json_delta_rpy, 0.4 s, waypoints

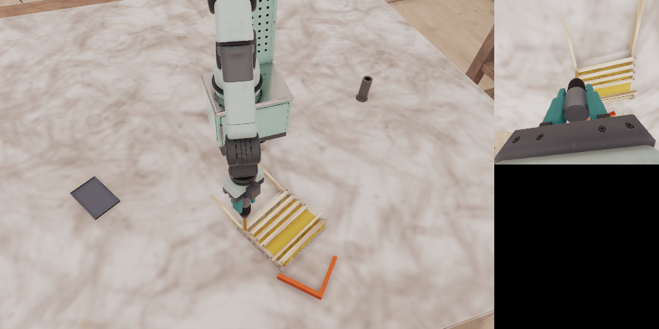R 399 -130 189, -2 1 -100, -42 91 2, 36. Camera 901 -280 1010, -59 19 -78, 30 95 0

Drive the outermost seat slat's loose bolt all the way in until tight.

{"arm": {"position": {"x": -1.3, "y": 2.5, "z": 4.0}, "rotation": {"roll": -0.6, "pitch": -1.6, "yaw": -0.1}, "grip": 0.00}}
